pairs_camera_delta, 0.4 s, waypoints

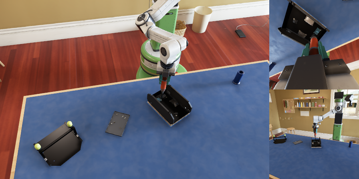R 163 -44 1196, -1 66 75, -99 -13 10, 30. Base. Camera 1819, 0 -66 -75

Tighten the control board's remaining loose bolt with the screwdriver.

position x=-1 y=+2 z=+2 rotation rx=+0.0 ry=+0.0 rz=-0.1 grip=-30 | base forward=+0 left=+0 turn_left=+0.0
